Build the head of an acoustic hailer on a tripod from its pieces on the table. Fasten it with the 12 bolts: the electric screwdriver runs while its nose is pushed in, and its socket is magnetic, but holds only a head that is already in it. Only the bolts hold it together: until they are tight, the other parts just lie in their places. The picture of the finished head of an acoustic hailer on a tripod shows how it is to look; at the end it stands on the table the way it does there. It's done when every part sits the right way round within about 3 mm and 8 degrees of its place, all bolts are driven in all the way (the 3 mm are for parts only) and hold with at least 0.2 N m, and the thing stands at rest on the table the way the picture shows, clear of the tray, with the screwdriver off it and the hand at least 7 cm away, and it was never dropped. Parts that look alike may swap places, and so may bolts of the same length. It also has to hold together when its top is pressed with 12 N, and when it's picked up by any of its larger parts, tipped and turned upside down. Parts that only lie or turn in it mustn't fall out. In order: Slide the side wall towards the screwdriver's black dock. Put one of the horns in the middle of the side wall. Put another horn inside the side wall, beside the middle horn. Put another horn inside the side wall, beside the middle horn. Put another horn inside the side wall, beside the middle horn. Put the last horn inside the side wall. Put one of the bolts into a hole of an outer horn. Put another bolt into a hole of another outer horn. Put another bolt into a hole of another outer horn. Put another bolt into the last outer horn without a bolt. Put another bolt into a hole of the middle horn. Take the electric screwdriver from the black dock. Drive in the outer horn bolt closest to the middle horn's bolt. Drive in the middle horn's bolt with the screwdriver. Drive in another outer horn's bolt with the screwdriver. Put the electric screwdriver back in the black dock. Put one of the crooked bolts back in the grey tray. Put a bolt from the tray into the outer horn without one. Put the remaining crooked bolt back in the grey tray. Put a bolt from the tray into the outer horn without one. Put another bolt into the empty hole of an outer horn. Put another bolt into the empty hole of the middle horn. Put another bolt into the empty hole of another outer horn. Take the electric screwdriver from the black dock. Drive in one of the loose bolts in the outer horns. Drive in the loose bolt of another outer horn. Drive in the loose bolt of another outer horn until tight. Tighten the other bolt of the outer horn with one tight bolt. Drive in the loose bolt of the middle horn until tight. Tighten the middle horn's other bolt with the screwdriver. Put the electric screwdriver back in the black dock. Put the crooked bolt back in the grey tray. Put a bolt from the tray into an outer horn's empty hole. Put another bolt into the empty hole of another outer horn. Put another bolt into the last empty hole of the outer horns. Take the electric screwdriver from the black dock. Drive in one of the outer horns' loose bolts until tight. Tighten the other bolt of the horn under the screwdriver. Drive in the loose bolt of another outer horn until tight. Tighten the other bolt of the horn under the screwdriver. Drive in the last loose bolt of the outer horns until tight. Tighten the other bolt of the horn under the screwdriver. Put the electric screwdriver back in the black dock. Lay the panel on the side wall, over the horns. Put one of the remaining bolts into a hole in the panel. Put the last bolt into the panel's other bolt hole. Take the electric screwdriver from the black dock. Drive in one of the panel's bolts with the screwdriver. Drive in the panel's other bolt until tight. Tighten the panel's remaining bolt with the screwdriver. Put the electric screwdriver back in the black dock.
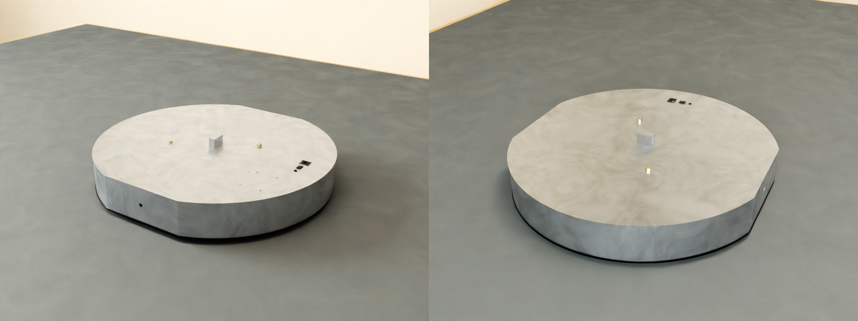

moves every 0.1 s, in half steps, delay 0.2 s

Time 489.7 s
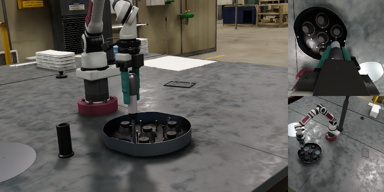C516 R486570490499600498437498422035

hold
hold
hold
hold
R502498498
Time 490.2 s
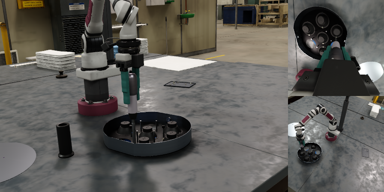C516 R486570490499600498437498422035

R504498496
R506498496
hold
hold
hold
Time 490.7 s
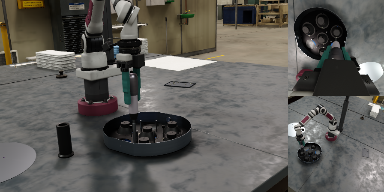C516 R486570489499600498437498422035

hold
hold
hold
hold
R500500500
R500502500
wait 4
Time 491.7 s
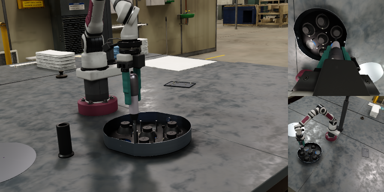C516 R487570489500600498437498422035

hold
hold
hold
hold
R500488500
R502472498
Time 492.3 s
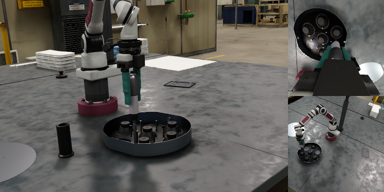C516 R487570489500600498437498422035

R506466494
R508470492
R506482494
hold
hold
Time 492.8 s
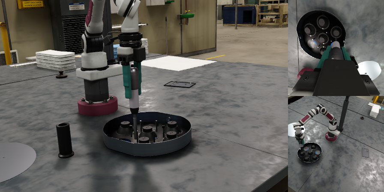C516 R487564488499600498437498422035

hold
hold
hold
hold
hold
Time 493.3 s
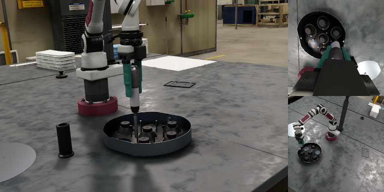C516 R488564488499600498437498422035

hold
hold
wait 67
R500506500
R496524504
R492536508
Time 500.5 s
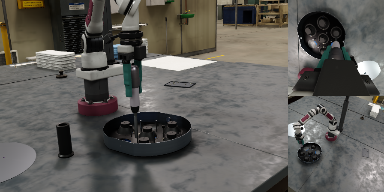C516 R488564488499600498437498422035

R494526506
R498508502
hold
hold
hold
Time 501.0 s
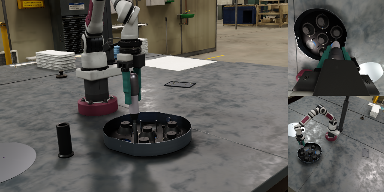C516 R487570489499600498437498422035

hold
hold
hold
hold
R502498498502500502500
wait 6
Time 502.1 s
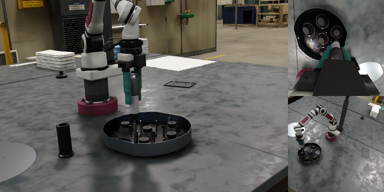C516 R487570489498600499437498422035

hold
hold
R500502500
hold
hold
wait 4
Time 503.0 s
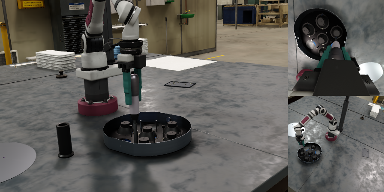C516 R487570489499600499437498422035

hold
hold
R500494500
R502480498
R504468496
R506468496498500498500
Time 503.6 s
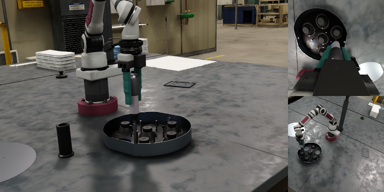C516 R487568489498600499437498422035

R506478496
R502488498
hold
hold
hold
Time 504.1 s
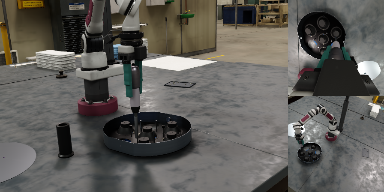C516 R488564488499600498437498422035

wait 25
R500496500
R494484500500504500500
R486466499500512500500
R460456496500524500500
R430452494500538500500
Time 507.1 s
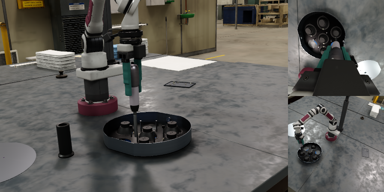C516 R487561488499600498435498424035

R407454493500550500500
R397458492500556502500
R391462492500560502500
R389464493500562502500
R389468493502562502500
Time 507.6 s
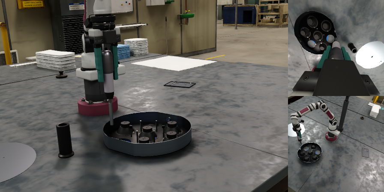C516 R465550486499600498409498458035

R389472491502560502500
R395488490500554502500
R403508492500548502500
R436546496500532502500
R472580500500516502500
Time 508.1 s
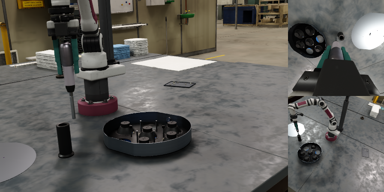C516 R439546484499600500400499507035

R494592500
R500582500
R502562500
R502548498
R502534498
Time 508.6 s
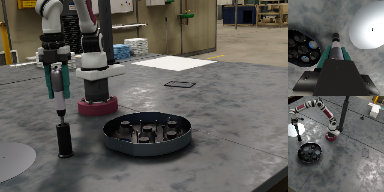C516 R435566484498600500401498514035

R500524500
R500512502
hold
hold
hold
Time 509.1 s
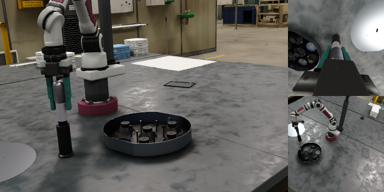C516 R435571484498600499401498514035

hold
hold
R500500500
hold
R500502500
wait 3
R502502502
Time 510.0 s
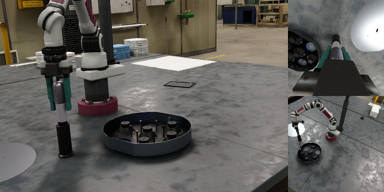C516 R435572484497600499401498514035

hold
R502500502
hold
hold
R502502502
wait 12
R502502502
hold
hold
hold
hold
R502504502500500498525
hold
hold
hold
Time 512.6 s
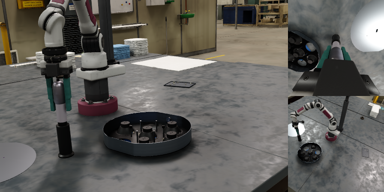C516 R435572484497600499401497514039

hold
hold
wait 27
R501500516
R504498536
R507496552
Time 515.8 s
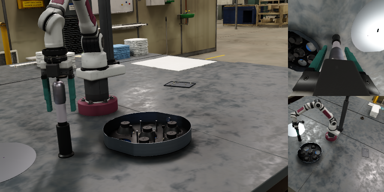C516 R435573484498600499401498514060

R510498564502498500500
R516502571502490500500
R527508577500478500500
R548520573498466498500
R572528564498458498483
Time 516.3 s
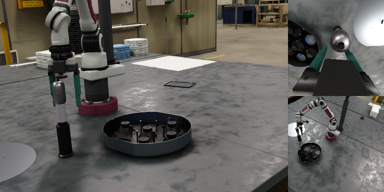C516 R438573499498600498400498509060

R590532537496454498500
R601530506496450496464
R603528478496448496500
R602526456496448496473
R595524442496448494500
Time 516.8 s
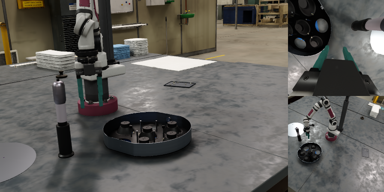C516 R458580509500600494404498471033

R590524437496450494500
R582528437494454494500
R575538441494458494500
R555546455494466494500
R538550470496474496500
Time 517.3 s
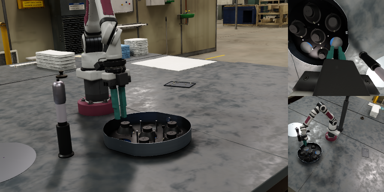C516 R480587494505600492425499434013

R521544485496484498500
R510534493496492498500
R504520498
hold
hold
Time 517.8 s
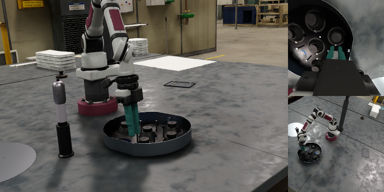C516 R487597489508599491437498422013

hold
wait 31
R498502500
R498514502
R498524504
R498524504
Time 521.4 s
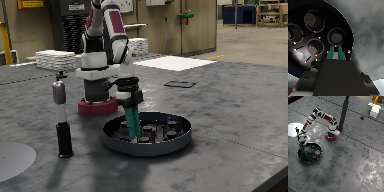C516 R486598489508599491437498422013

R498520504
hold
hold
hold
hold
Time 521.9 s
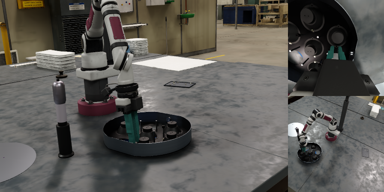C516 R486603490508599491437498422013

hold
R500504500
R498510500
R498512500
hold
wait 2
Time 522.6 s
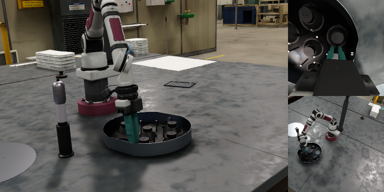C516 R486605490508599491437498422013

hold
R500502500
R500502500500500500496
hold
R500498500500500500497
R500498500500500500497
R500500500
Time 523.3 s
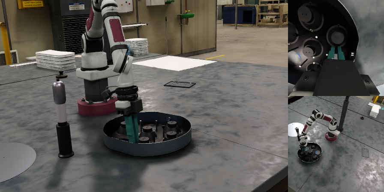C516 R486605490508599491437498422008

hold
hold
hold
hold
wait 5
R500496500
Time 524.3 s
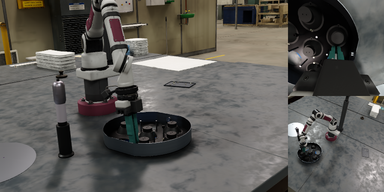C516 R486605490508599491437498422006

R500488500
R500482500
R500482500
R500488500
hold
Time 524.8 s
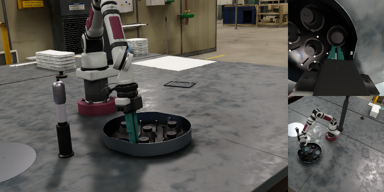C516 R486602490508599491437498422006

hold
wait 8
R500496500
R500478498
R502458502
R511442517504502496500
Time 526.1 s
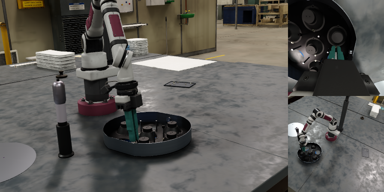C516 R486600490508599491437498422006

R524440539510504491500
R542454566513506489500
R555474587515506487500
R560490599517508487500
R560498601521508489500
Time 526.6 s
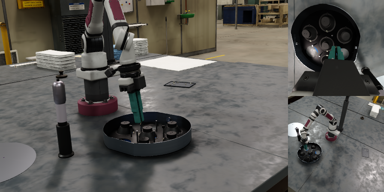C516 R494587502515599496434507425006

R560502603523508491500
R558506605526508492500
R554508605526508494500
R548508605526508496500
R544506606528508498500
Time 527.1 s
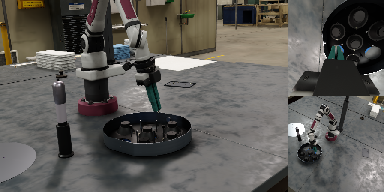C516 R508588528521597513430524433006

R542506608528510500500
R541506612528508504500
R539506614528508506500
R539506612528508506500
R539506610529508508500
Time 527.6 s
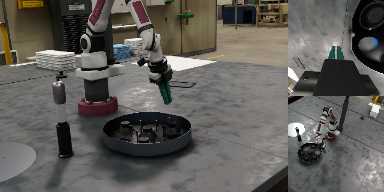C516 R519589555520593532424535446006

R535504610527506510500
R531502610527506512500
R529500612527506512500
R527500613527506514500
R527500615525506517500
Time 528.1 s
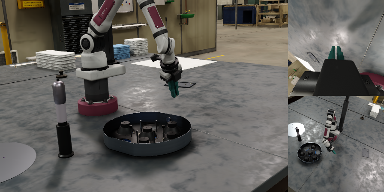C516 R528590582513585550417538458006

R525500613525506517500
R521500615525506517500
R519502613525504517500
R519504611523504519500
R519504611521504519500
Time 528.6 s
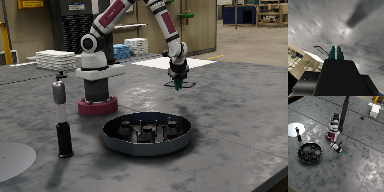C516 R534590611503575566410531469006

R517502611521504519500
R515502611521504519500
R513500613521502519500
R511500614519502519500
R509500614517502519500
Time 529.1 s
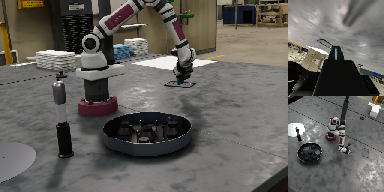C516 R539591639493562578405520475006

R509502614517504519500
R511502614517502519500
R511504610517502519500
R508510608515502517500
R508518602513502515500
